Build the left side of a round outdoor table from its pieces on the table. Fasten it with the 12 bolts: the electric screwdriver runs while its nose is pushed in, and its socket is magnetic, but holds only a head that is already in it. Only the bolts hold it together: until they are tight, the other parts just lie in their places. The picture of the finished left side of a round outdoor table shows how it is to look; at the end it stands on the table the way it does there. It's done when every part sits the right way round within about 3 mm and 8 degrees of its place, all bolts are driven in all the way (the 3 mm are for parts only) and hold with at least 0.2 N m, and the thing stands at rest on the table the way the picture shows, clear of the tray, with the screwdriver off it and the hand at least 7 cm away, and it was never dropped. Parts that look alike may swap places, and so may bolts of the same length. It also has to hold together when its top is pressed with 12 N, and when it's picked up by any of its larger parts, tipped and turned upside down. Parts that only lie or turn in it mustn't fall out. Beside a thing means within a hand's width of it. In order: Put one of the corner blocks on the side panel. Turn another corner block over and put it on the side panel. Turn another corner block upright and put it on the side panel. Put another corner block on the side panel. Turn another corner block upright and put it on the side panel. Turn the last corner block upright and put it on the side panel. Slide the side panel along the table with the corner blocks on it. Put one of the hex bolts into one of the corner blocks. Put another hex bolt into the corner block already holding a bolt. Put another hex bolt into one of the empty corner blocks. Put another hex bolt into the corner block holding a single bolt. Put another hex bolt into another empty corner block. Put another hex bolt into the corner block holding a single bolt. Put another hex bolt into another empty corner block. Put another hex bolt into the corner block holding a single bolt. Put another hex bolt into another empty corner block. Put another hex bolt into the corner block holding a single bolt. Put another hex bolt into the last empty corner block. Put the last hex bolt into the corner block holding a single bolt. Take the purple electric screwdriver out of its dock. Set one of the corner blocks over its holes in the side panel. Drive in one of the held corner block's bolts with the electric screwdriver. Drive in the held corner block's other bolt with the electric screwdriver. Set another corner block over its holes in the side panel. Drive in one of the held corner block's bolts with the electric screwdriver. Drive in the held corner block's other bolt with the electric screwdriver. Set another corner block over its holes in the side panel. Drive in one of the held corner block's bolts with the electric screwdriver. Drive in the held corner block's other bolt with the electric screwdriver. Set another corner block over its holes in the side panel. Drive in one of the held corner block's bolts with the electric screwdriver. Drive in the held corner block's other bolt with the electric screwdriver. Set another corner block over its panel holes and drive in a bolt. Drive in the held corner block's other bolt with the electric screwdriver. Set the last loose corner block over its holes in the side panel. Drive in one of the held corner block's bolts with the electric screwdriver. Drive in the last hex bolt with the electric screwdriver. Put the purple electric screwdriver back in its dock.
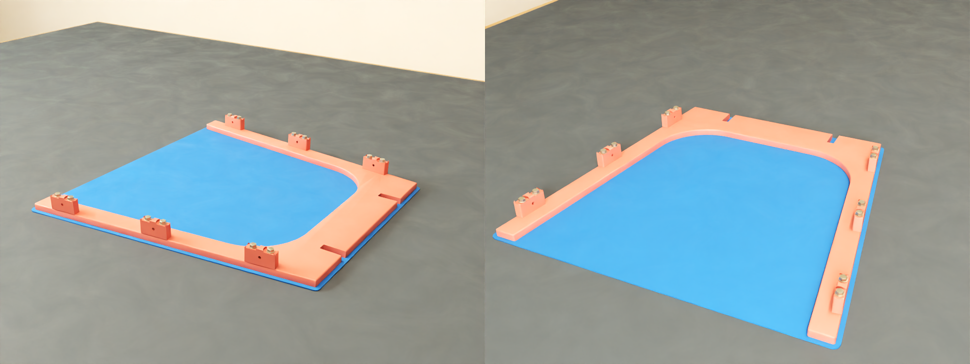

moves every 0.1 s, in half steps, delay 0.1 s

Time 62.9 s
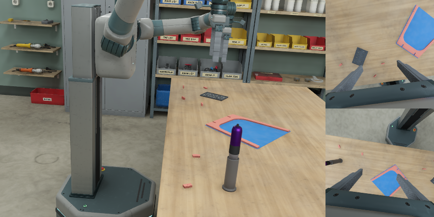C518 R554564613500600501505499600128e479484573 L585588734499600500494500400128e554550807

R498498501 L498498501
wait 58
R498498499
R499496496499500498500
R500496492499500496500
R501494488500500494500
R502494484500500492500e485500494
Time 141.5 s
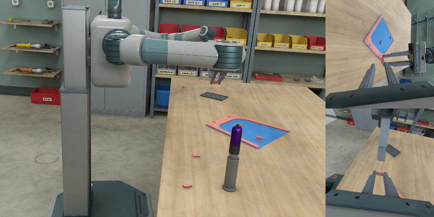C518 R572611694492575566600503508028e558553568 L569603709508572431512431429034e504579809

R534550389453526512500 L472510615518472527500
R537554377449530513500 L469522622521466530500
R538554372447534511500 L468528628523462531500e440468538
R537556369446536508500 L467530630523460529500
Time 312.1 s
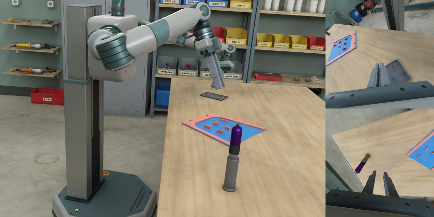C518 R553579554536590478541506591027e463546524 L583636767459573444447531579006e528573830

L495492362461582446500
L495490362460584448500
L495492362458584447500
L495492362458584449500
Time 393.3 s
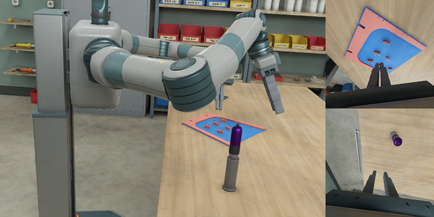C518 R587579499542591492506506600027e513546439 L573633652497584446600503499006e501578731

L490540444485496510500
L495546465490498506500
L496544482
L498534491
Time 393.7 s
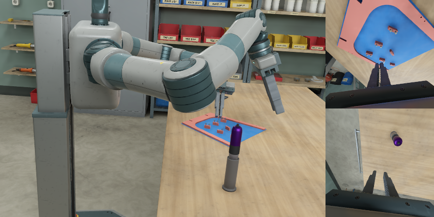C518 R587579499542590492506506600027e513546439 L571639640492578437599511501006e503584728

L499520498
hold
hold
hold
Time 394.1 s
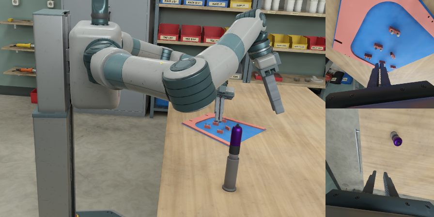C518 R587579499542590492506506600027e513546439 L571643639492577437599511502006e503586727

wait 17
L499498498
L499498489501500498500
L499500481
L497500474
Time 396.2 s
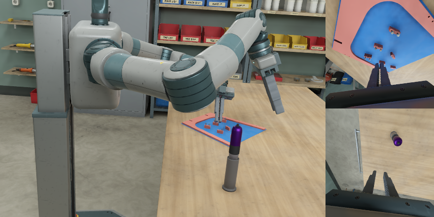C518 R587579499542590492506506600027e513546439 L571643639493577437599511502006e504586727

L497500472501500498500
L497502479
L497506487
L498510493
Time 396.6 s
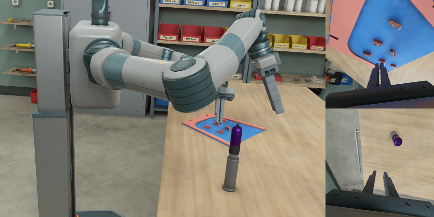C518 R587579499542591492506506600027e513546439 L571644635493577437600510502006e505587725

L497512495
L499514496
L499512496
L499512498
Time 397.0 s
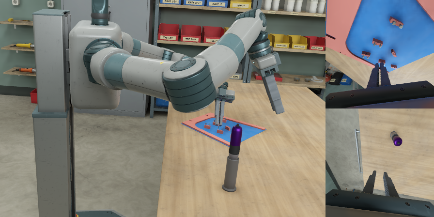C518 R587579499542591492506506600027e513546439 L571646634493577437600510501006e505588725

hold
L498504499
hold
hold
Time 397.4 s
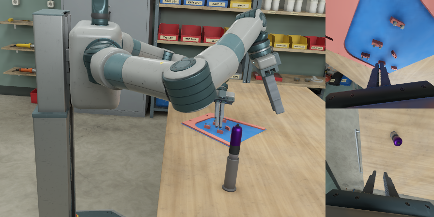C518 R587579499542591492506506600027e513546439 L571648633493577437600510502006e505589724

hold
hold
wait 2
L498502501
hold
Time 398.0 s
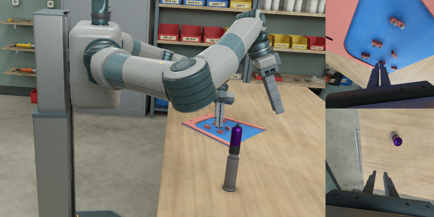C518 R587579499542591492506506600027e513546439 L571648633493577437600510502006e505589724

L498504501
L500502500
hold
L498500499501500498514
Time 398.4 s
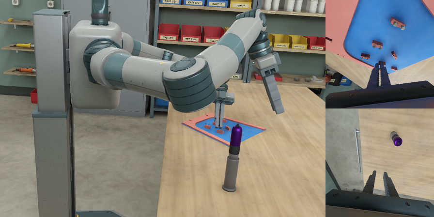C518 R587579499542591492506506600027e513546439 L571649633493577437600510502006e505589724

L498500501501500498506
hold
L498498501
hold
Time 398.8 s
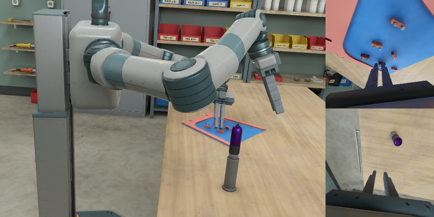C518 R587579499542591492506506600027e513546439 L571649633494578437600509502012e505590724

hold
hold
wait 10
L498492499
L499482502
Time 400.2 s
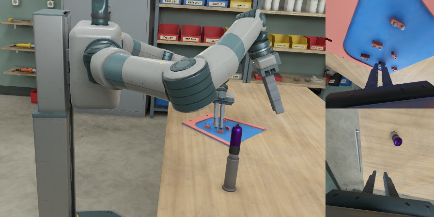C518 R587579499542591492506506600027e513546439 L571649633494578437600509502012e505590724

L499462504
L500446508501500498500
L502434525505502495500
L506436547513504491500
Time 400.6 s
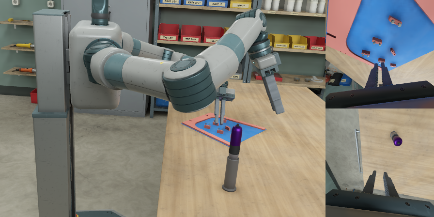C518 R587579499542591492506506600027e513546439 L571643634494578437600508502012e505587725

L512450578520506487500e492446523
L518468604526508482500
L520484625533510478500
L523496639537510477500
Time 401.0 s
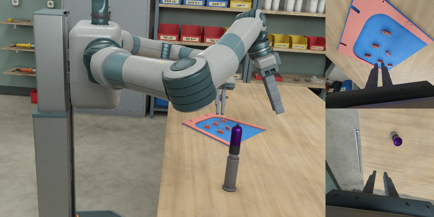C518 R587579499542591492506506600027e513546439 L574635647499585447600500499012e503579729

L526500644540512475500
L529502648539512477500
L527502648541512478500
L526500650541512480500
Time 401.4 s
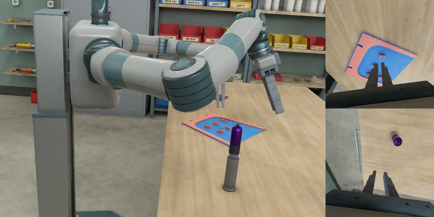C518 R587579499542591492506506600027e513546439 L578635671508594466599488491012e498573734

L525500647543514480500e476472519
L525498647542514482500
L527498646544514483500
L527498646543512485500
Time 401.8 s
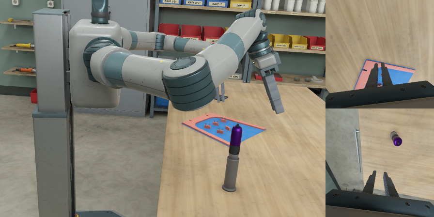C518 R587579499542590492506506600027e513546439 L583636695517598488596480479012e493569738

L527496646545512485500
L525496647545512485500
L525496645545514487500
L527496646544514489500
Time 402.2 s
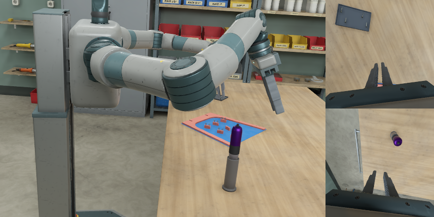C518 R587579499542591492506506600027e512546439 L588636720525596511592479467012e490567740

L525496645546512490500
L525494645546512490500
L523494645548512492500
L524494643547510494500
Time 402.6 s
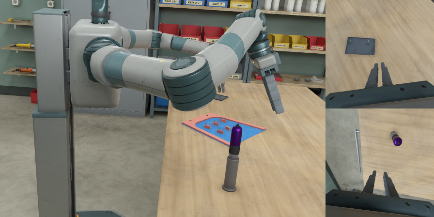C518 R587579499542590492506506600027e512546439 L592635744532589532588485455012e487566742

L523496639545510493500e507504496
Re505504503 L523502630543508495500
L519514608536508495500
L513530582530506498500
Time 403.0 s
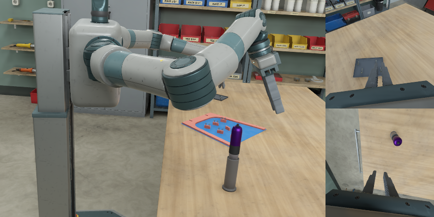C518 R587579499542590492506506600027e512545439 L596635768536578551585494448012e487567742

L509540552519504497500
L503550528511502499500e518522488
L499546512
L499536504502500499500
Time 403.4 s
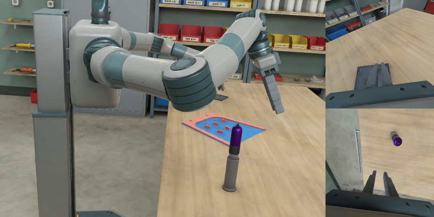C518 R587579499542590492506506600027e513546439 L597643777538572559584500446012e489571740

L498520499
L499510498
hold
L499500498
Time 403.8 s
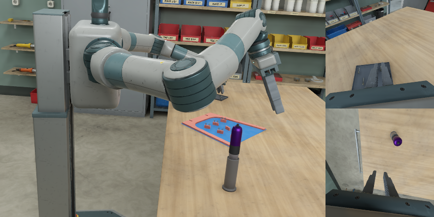C518 R587579499542590492506506600027e513546439 L597646777538571559584500446012e489573740

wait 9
L498500499
L498504499
L498510499500502500500
L498514499
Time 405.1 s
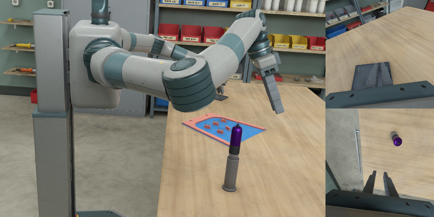C518 R587579499542590492506506600027e513546439 L598647777538571559584500446012e490573740

L498518499
L498518499
L498514499
L498510499
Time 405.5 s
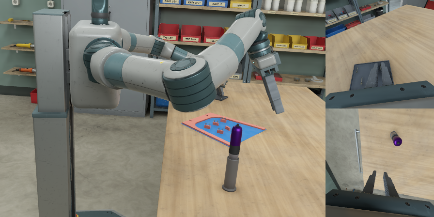C518 R587579499542590492506506600027e513546439 L598651777539571559584500445012e490574739

L498506499
hold
hold
L498500499500502500488
hold
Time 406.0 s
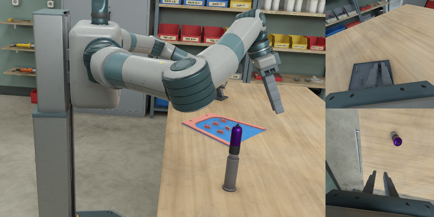C518 R587579499542590492506506600027e513546439 L598652777539571559584500445012e490575739

hold
L498500499500500500500
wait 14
L499496498
L499488498
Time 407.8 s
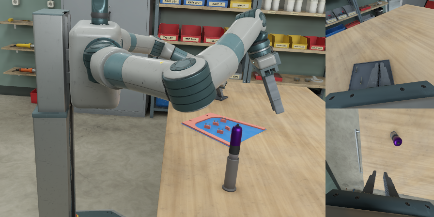C518 R587579499542590492506506600027e513546439 L597652777539571559583500445006e490575739

L499468498
L497444495
L497430479495498503500
L497428456488498505500
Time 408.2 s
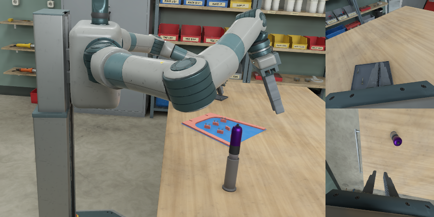C518 R587579499542591492506506600027e513546439 L597646776539571559583500445006e489573740

L497442425479498509500
L497462396472496511500
L495480372467496516500
L492492359462494517500
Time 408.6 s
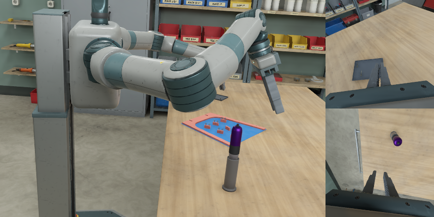C518 R587579499542590492506506600027e513546439 L597638764535579550584497446006e489568740

L492494351460494518500
L491496348459494520500
L492498345459494520500
L490498344461494521500e553494463
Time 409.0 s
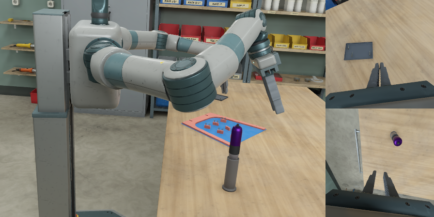C518 R587579499542591492506506600027e513546439 L596637740525591532586494450006e495567737

L492498345461494521500
L491496347461494521500
L491496347459494522500
L489494346461492523500
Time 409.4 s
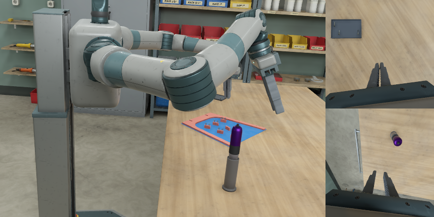C518 R587579499542590492506506600027e513546439 L595637714513598512589494454006e503566731

L489494348461494523500
L491492348463494523500
L492492351463494523500
L493490349463492523500
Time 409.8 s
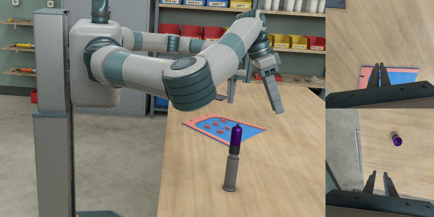C518 R587579499542591492506506600027e513546439 L594636689500600491591496459006e512568724

L491490348463492523500
L488490350463492523500
L488490350463494523500
L490488350465494524500
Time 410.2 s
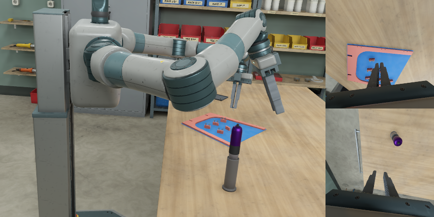C518 R587579499542591492506506600027e513546439 L593634663487594470593501463006e520572715

L490488352465494524500
L491490357467494524500
L490500373470496521500
L491516394474496518500
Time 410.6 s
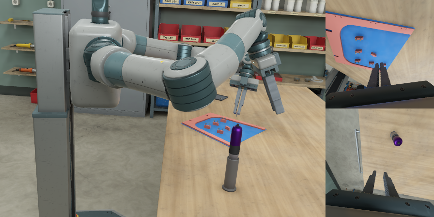C518 R587579499542591492506506600027e513546439 L592633639476584452594507466006e527577703

L492534423482496512500
L494548451490498508500
L495550472
L495542486
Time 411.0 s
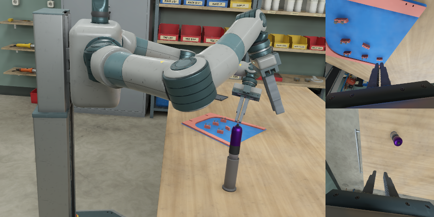C518 R587579499542591492506506600027e513546439 L591639626471577443593511466006e530584695

L496528493
hold
hold
hold
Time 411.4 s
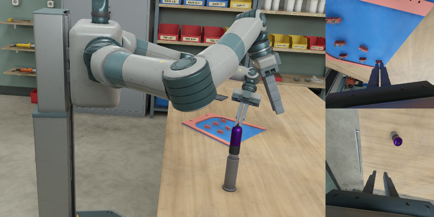C518 R587579499542591492506506600027e512546439 L591643625471577443593511466006e530587693

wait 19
L495500495
L493500488499500502500
L491502479501500502500
L490502477501500504500
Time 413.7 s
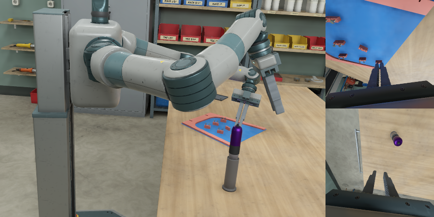C518 R587579499542591492506506600027e512546439 L590644624470577443593511466006e530587693

L489504478
L491506485
L494508492
L495510497
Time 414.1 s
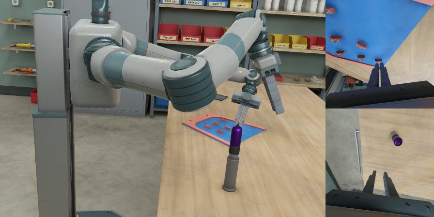C518 R587579499542591492506506600027e512546439 L589645620469576444593513466006e531588691

L495512497
L495512497
L497512497
L498508499
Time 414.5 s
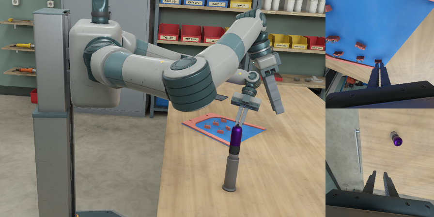C518 R587579499542591492506506600027e512546439 L589647619469576443593513466006e531589690

hold
L498502501
L498500501
hold
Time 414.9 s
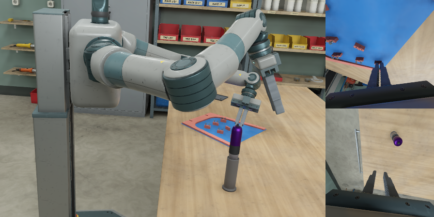C518 R587579499542591492506506600027e512546439 L589648619469576443593513466006e531590690

hold
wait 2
L498500501
L498502501
L498504501
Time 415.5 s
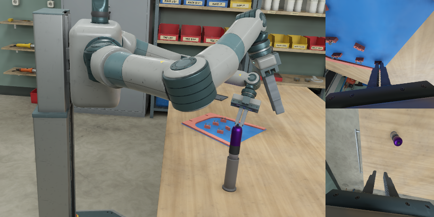C518 R587579499542591492506506600027e512546439 L589648619469576443593513466006e531590690

hold
hold
L498500501500500500514
L498498501500500500506
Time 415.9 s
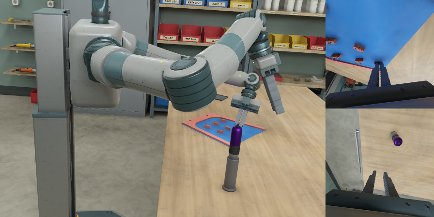C518 R587579499542591492506506600027e512546439 L589649619469576443593513466006e531590690

hold
hold
hold
hold
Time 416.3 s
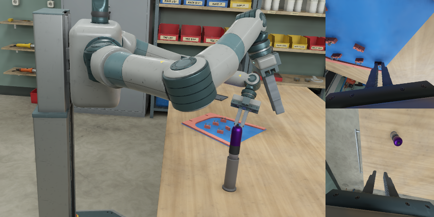C518 R587579499542591492506506600027e512546439 L589649619469576444593513466012e531590689

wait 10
L498496501
L498490501
L498478501
L497458503501500498500
L495440511503500497500
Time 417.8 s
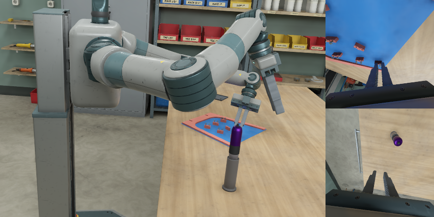C518 R587579499542591492506506600027e512546439 L589647619469576444593513466012e531589690

L494432531507500496500
L491438556512502493500
L491454589520502489500
L488474615525504484500
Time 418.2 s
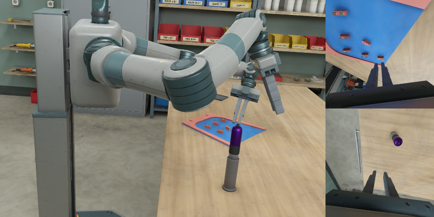C518 R587579499542591492506506600027e512546439 L588637625471580448593511466012e530584695

L487488633530504481500
L487498643532506480500
L487502648534506480500
L487502650534506480500
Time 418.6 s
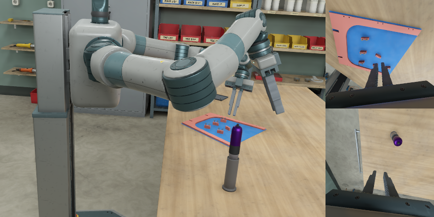C518 R587579499542591492506506600027e512546439 L586635646480591463594507466012e524577708

L487502650534504480500
L487502650534504480500
L489500650534504480500
L489502650534506482500
